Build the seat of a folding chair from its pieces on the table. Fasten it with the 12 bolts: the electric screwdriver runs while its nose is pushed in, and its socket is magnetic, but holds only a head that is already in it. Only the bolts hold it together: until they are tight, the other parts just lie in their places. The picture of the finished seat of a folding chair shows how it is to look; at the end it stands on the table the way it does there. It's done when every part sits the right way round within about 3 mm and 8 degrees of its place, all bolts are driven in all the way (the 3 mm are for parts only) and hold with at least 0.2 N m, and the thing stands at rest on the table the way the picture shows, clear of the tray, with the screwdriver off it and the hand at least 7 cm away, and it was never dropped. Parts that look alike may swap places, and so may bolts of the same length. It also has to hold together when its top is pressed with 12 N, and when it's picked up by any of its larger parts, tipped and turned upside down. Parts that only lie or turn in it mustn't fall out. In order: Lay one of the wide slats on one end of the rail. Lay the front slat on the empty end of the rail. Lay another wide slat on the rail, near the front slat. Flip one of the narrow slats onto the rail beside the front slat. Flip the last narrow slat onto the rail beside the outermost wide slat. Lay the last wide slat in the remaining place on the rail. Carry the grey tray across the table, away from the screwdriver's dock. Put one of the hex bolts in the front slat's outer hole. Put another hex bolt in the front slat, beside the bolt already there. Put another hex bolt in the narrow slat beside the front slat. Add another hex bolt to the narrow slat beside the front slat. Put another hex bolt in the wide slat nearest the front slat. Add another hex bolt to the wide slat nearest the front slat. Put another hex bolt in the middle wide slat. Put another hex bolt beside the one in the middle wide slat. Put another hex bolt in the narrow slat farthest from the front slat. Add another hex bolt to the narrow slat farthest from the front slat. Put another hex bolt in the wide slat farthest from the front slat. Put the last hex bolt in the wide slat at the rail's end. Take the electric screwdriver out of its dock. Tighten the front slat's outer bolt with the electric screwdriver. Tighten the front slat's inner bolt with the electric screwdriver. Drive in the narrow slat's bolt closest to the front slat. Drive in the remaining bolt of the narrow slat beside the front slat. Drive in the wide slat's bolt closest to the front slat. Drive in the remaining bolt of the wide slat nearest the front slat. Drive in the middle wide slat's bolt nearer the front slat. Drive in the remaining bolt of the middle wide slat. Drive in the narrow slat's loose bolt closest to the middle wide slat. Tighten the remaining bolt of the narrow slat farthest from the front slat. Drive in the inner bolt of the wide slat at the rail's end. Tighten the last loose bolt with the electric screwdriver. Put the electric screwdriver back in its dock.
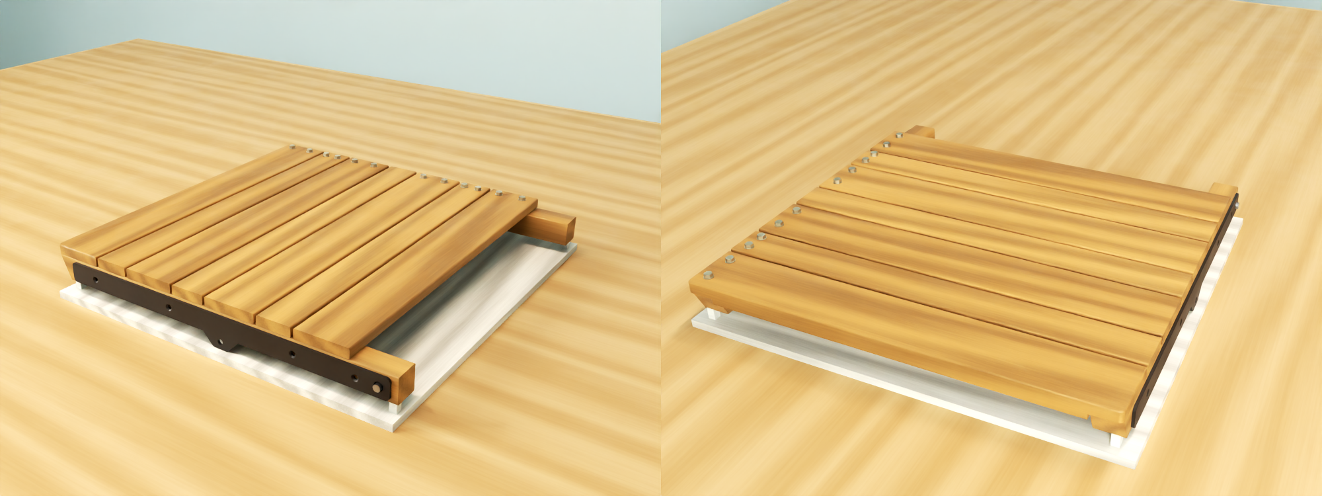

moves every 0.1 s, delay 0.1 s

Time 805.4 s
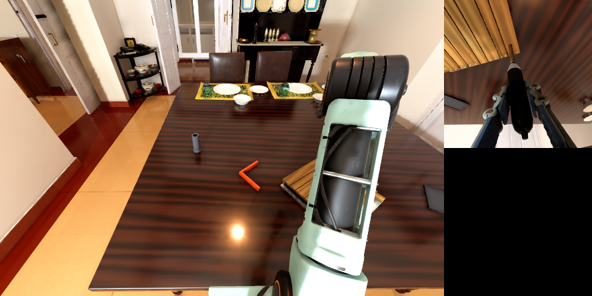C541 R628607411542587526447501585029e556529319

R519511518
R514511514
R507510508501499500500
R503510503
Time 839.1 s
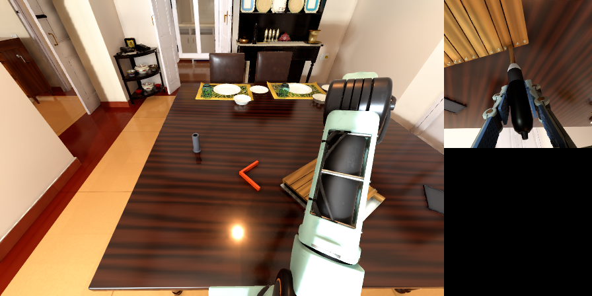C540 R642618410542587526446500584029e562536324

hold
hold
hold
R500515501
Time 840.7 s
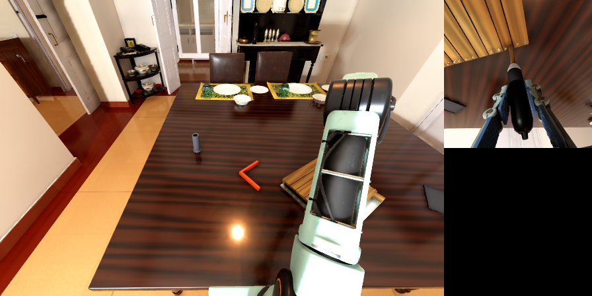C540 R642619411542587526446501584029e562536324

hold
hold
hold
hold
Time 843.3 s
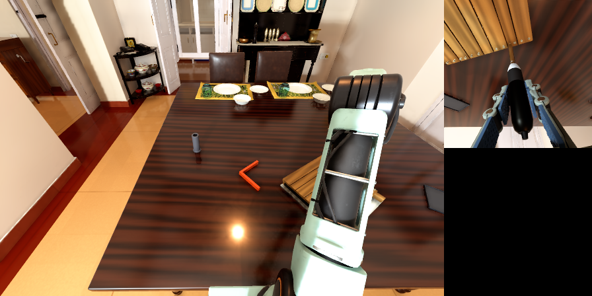C541 R644616407541587526447501585029e562534321

hold
hold
hold
hold
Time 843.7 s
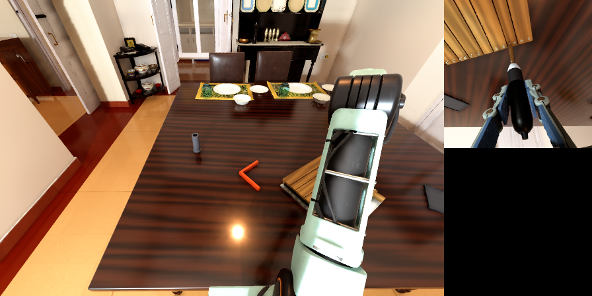C541 R644616407542587526447501585029e562534321

hold
hold
hold
hold
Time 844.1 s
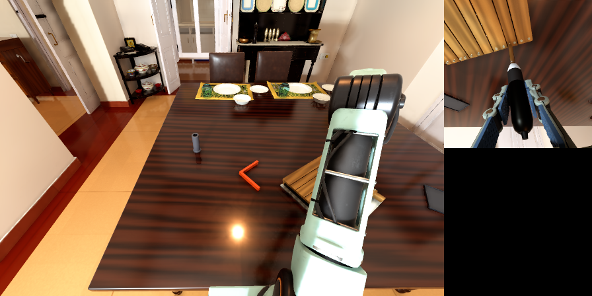C541 R644616407542587526447501585029e562534321

hold
hold
hold
hold
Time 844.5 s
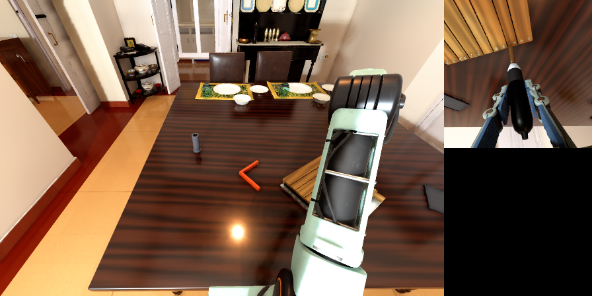C541 R644616407542587526447501585029e562534321

hold
hold
hold
hold
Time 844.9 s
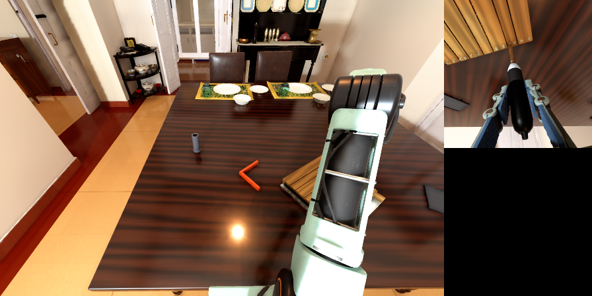C541 R644616407542587526447501585029e562534321

hold
hold
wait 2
R499500500
R499502500
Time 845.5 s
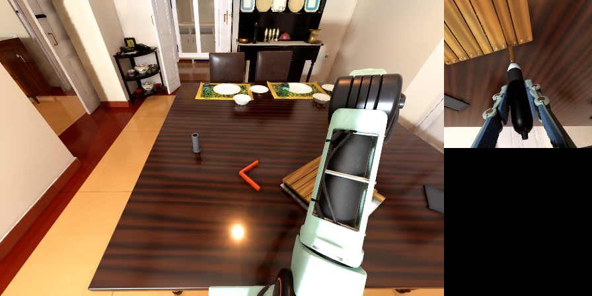C541 R644616407542587526447501585029e562534321

R499506500
R500509500
R500512500
R500511500
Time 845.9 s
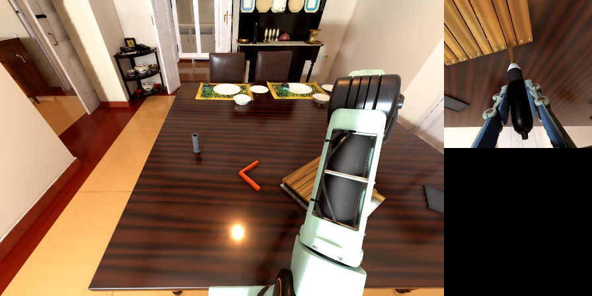C541 R644617407542587526447501584029e562534322

R500511500
R500512500
R500513500
hold
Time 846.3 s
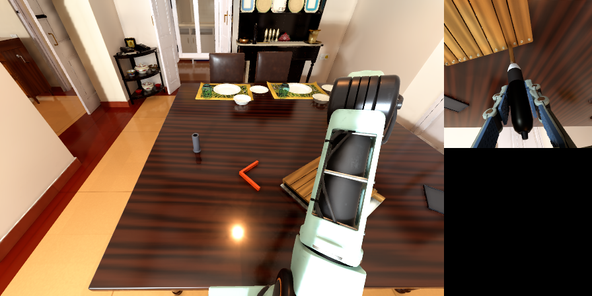C541 R644617408542587526447501584029e562534322

hold
R500513500
R500514500
hold
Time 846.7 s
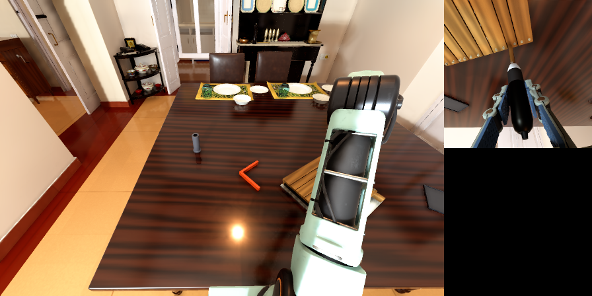C541 R644617408542587526446501584029e562534322

hold
hold
hold
hold
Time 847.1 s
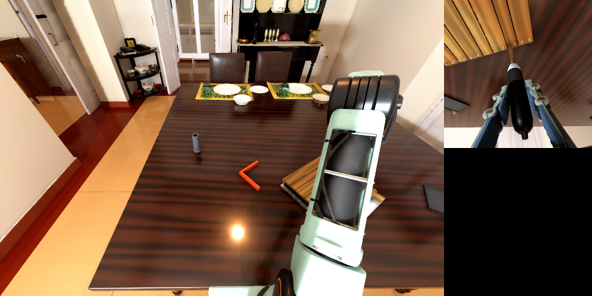C541 R644617408542587526446501584029e562534322

R501514500
hold
hold
R500514500
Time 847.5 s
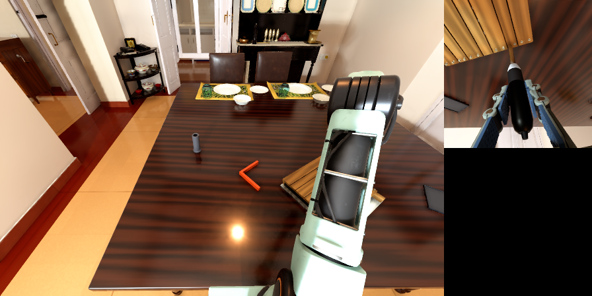C541 R644618408542587526446500584029e562534322

hold
hold
hold
hold
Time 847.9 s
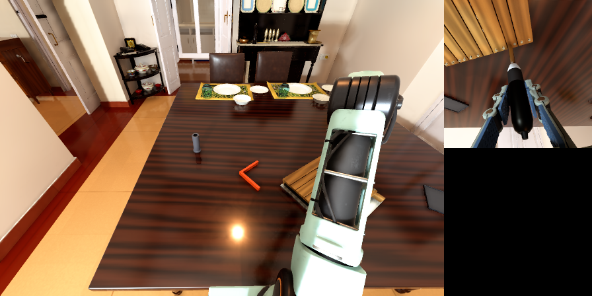C541 R644618408542587526446501584029e562534322

R500514500
hold
hold
hold
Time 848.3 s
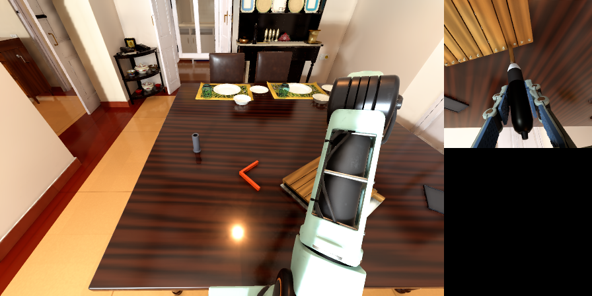C541 R644618408542587526446501584029e562534323

R501514500
hold
R500514500
R500514500
